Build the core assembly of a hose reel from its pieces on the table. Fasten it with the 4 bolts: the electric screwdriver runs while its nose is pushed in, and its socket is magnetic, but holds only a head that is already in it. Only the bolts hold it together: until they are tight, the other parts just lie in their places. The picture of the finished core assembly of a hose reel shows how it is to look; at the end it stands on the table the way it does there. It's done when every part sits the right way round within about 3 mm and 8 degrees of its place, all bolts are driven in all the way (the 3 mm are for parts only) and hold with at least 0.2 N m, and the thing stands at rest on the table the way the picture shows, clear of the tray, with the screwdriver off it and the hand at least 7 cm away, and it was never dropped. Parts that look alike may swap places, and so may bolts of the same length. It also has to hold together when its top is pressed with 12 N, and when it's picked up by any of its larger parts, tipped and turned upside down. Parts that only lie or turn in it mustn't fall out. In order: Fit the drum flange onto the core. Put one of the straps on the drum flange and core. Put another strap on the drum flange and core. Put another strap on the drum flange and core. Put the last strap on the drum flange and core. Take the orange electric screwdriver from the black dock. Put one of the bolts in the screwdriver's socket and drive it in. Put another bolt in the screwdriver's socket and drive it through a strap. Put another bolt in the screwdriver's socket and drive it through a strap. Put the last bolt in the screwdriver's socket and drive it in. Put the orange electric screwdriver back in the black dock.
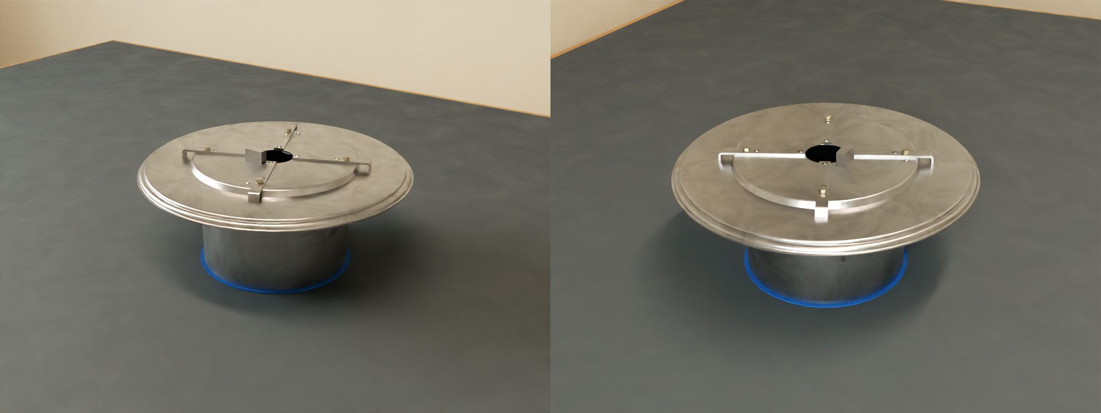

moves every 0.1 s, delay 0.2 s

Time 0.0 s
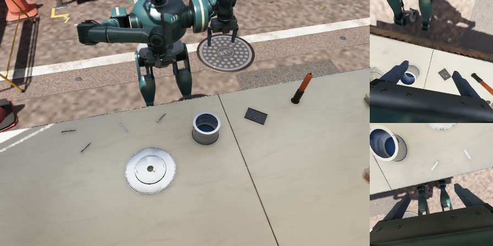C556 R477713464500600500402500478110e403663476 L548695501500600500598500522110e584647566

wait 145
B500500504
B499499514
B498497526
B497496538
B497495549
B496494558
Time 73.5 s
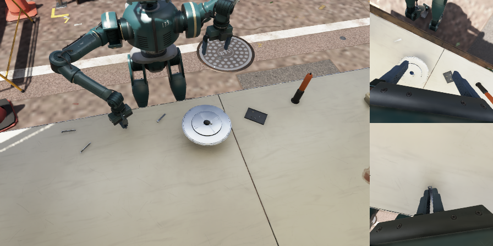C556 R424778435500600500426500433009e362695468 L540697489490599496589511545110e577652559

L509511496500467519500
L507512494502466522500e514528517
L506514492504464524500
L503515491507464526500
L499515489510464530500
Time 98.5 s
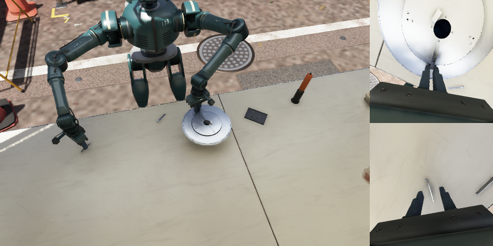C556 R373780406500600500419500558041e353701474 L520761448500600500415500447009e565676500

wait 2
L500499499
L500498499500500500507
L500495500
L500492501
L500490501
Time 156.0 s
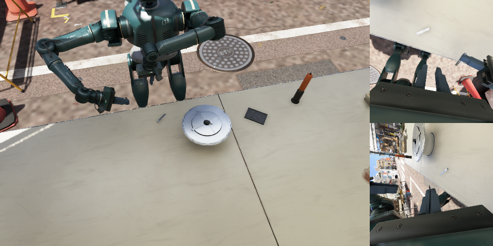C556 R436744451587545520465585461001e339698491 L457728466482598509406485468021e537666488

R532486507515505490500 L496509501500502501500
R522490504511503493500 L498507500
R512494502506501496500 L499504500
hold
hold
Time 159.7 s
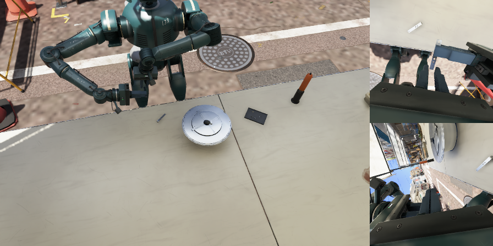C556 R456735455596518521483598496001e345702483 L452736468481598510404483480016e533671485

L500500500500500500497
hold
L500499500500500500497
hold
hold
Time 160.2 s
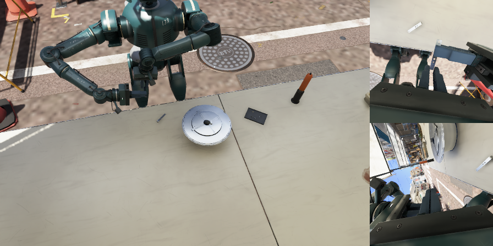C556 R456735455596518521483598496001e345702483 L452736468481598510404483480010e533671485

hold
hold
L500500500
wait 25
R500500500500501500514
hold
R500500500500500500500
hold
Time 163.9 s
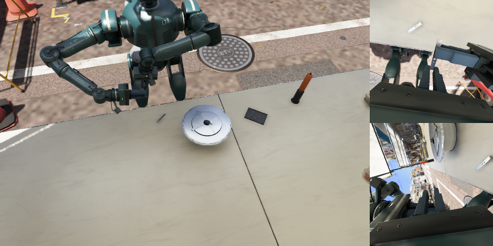C556 R455735455596518521483598496015e344702484 L452736468481598510404483480009e533671485

R489498498 L500497500
R492499498499500500500 L502494500
R490499497498500500500 L504491499500501500500
R488500496493499500521 L508490497499505500500
R489501497486497501500 L513491494498510500500
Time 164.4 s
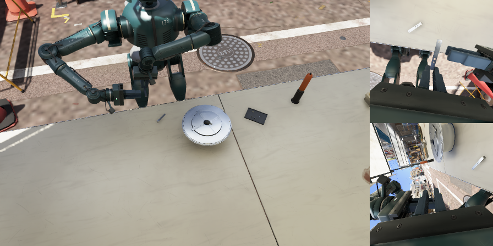C556 R449734454596518521483598496015e341701488 L452735468481598510404483480009e534670486

R494504498478495501500 L520496489496516500500
R500507498470493501500 L527502485494522500500
R504510499464490502500 L531505481493526500500
R506511499461488502500 L533507478493529499500
R507511498460487502500 L534507477493530499500
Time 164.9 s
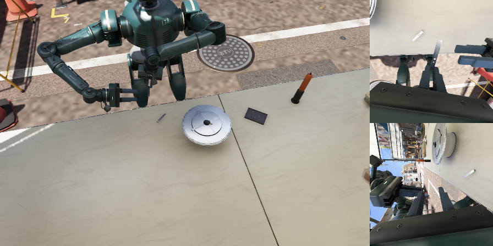C556 R445735452594526520483592464036e340701490 L461732463483598509402482503009e540671487

R507512498461486502500 L534508478493531499500
R507511499462485503500 L535508478493531498500
R507511500462483503500 L535508477493531498500
R507510499463481503500e507496491 L534507477494531498500
R507510499464480503500 L535508476494531498500
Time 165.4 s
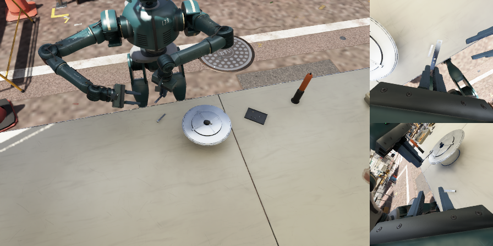C556 R448742452588544518497544410036e342701486 L479736452488599505418487556009e549678489

R506511499464479504500 L535508477495531497500
R506512500465478504500 L535509478495531497500
R507510499466476504500 L534507477495531497500
R507511498468475505500 L534507478496531496500
R507511498468473505500 L535508477496532496500
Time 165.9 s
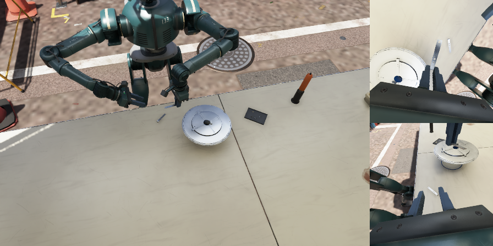C556 R452747451578560515532481407036e346700482 L497740440493600500461497592009e556682491

R505510498469473505500e512496488 L535508477496531496500
R505510499470472505500 L535507477496531496500
R505510499472470506500 L535506477497531495500
R506510499473469506500 L535508478498531495500
R506509498474469506500 L534508479498531495500
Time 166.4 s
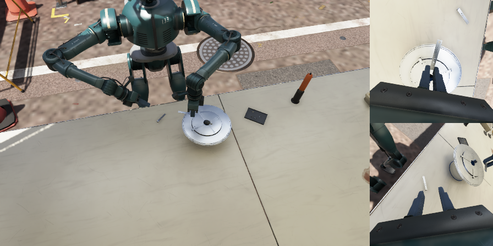C556 R455753450566575511571444457036e352699475 L516744428499600495516505599009e559686492

R506509499475468507500e516495487 L534508479498531495500
R506510499476467507500 L533508477498531494500
R506510499478465507500 L531510478498529494500
R505510499479465508500 L526510482499524495500
R505509499480464508500e520494487 L521511488499518496500
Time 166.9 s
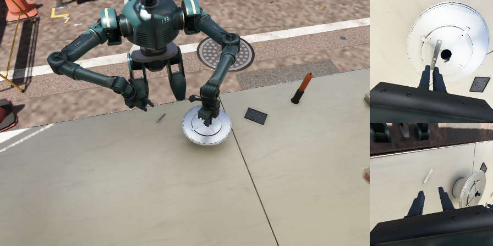C556 R458758450550586507581450531036e360698468 L534748416504600492567504575009e558689491

R505509499482464508500 L512512492499512497500
R506509499483463509500 L507512495500507498500
R506509499485463509500 L502510498
R506509499486462510500 L501510500
R505509498487461510500 L500508500
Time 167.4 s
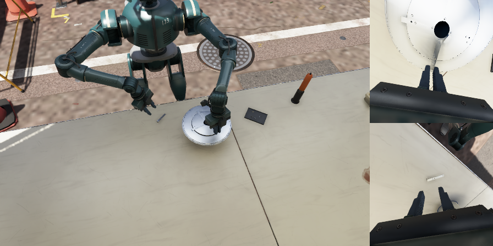C556 R461763449533594503545482588036e371696462 L543754410507599489586500551009e555694489

R505509499489461510500e526493491 L500504500
R505509499491461511500
R506509499492461511500 L500500500
R505509499494461511500
R505509499495463511500
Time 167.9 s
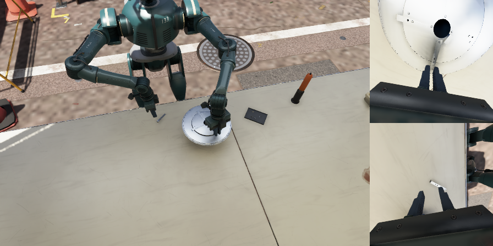C556 R464767448514599498477505597036e384693457 L544757410507599489586499551009e555694489

R504511500496467510500
R503514500498474508500
R502516499499481506500
R502514499500489504500
R501511499
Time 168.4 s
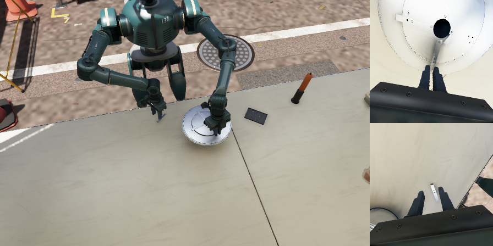C556 R467773448498600494423502564036e397694455 L544757410507599489586499551009e555695489

R500507500
hold
hold
R500500500
hold
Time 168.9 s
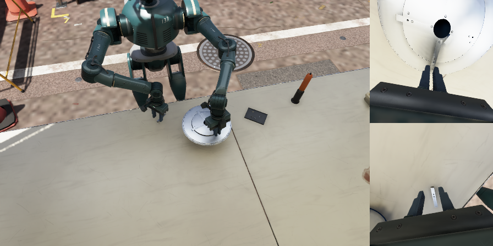C556 R467779448495600493417500556036e400696454 L544757410507599489586499551009e555695489

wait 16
L500501500
L500502500
L500503500
L500504500499499500500
L500505500
L501505500
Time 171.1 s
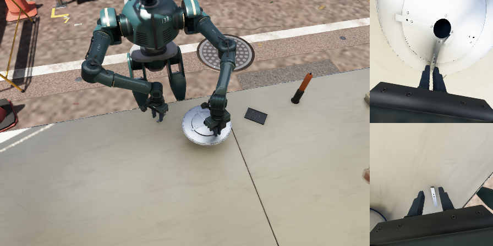C556 R467779448495600493417500556036e400696454 L544758410507599489586499551009e555695489

L501504500
L500503501
L500503501
hold
L500501500
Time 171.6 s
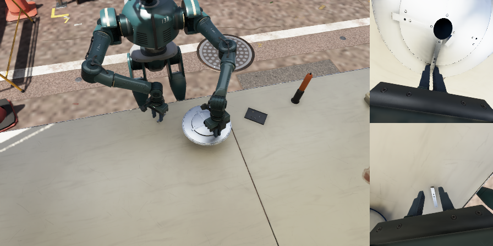C556 R467779448495600493417500556036e400696454 L544761410507599488585500552009e555696489

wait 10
L501500500
hold
hold
hold
hold
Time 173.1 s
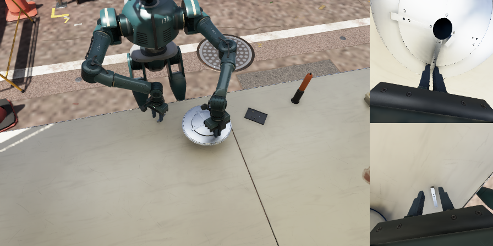C556 R467779448495600493417500556036e400696454 L544761410507599488585500552009e555696489

hold
hold
hold
hold
hold
L500500500500500500508
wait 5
L500499500500500500507
L500496500
L500493500
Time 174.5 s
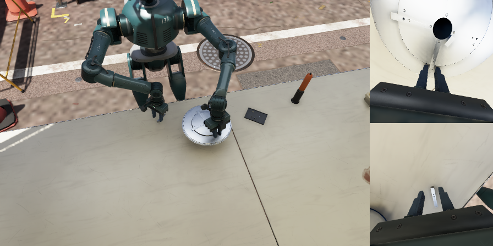C556 R467779448495600493417500556036e400696454 L544761410507599488585500552017e555696489

L500491500
L499490500
L499491500
L499494500
L500497500
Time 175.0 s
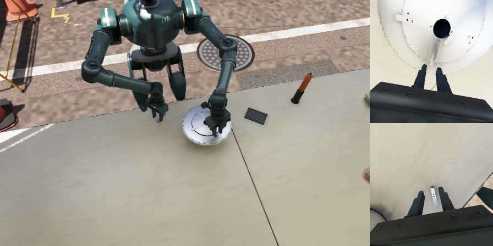C556 R467779448495600493417500556036e400696454 L544757410507599488585500552024e556695489

hold
hold
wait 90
R500500500500500500497
R500501500
R499502500500500500497
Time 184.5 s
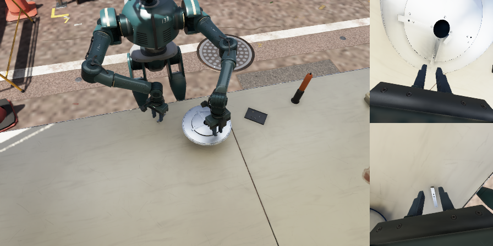C556 R467779448495600493417500556035e400696454 L544756410507599488585500552024e556694489

R498505499500501500500
R498507498500502500497
R497509498
R497509498499501500497
R498509499499501500500
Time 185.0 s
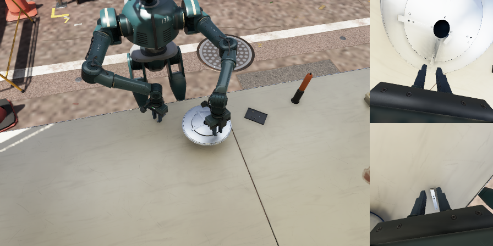C556 R466781447495600493418500558027e400697454 L544756410507599488585500552024e556694489

R499508500500501500497
R500506500
R501504500500500499497
hold
R500502500
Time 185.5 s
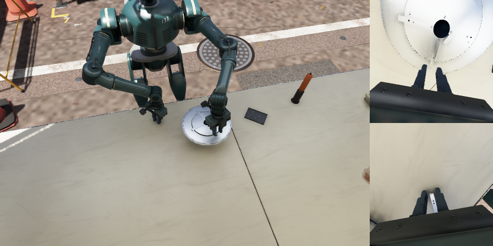C556 R466785447495600493419500559018e400700455 L544756410507599488585500552024e556694489

R500501500500500500497
hold
R500500500500500500497
hold
R500500500500500500497
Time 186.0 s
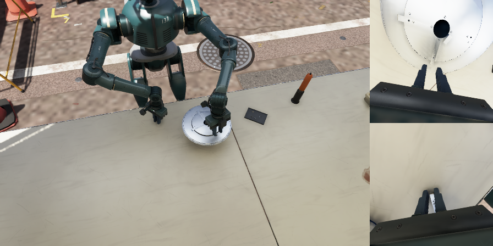C556 R466785447495600493419500559012e400700455 L544756410507599488585500552024e556694489

hold
R500500500500500500497
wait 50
R500499500 L500498500
R500497500 L500496500
R500493500 L500491500
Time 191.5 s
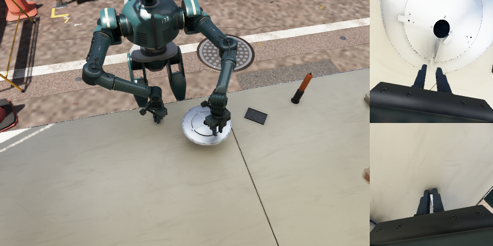C556 R466786447495600493419500559009e400700455 L544756410507599488585500552024e556694489

R500488500 L501486500
R500484502 L501482500
R499482507 L500481500
R497481514 L500482500
R495481521 L500487500
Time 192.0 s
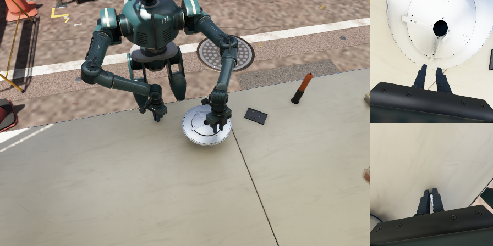C556 R466781447495600493419501559009e399698455 L544750410507599488585500552024e556691490

R494483526 L500493500
R493485528
R493488525
R496492519
R498496511
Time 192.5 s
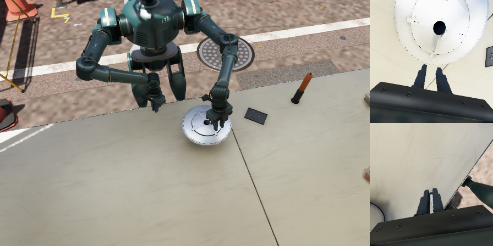C556 R463771458496600493419501559009e395692455 L544744410507599488585500552024e556688490

hold
hold
R500500500
hold
hold
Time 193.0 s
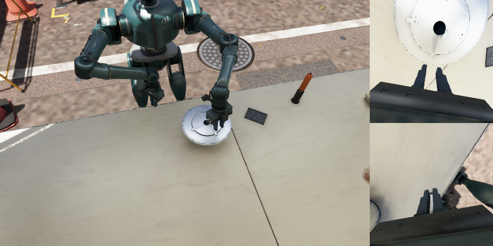C556 R462769464495600493419500559009e394691455 L544745410507599488585500552024e556688490

hold
B500501500
B500503500
L500500500 B500505500
B500508500
B500510500
B500512500
B500514500
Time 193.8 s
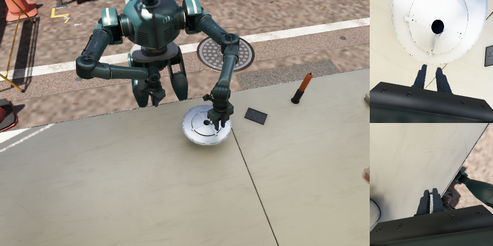C556 R464769464496600493419501559009e396691455 L546745410507599488585500552024e558688490

B500517500
B500519500
B500521500
B500522500
B500524500
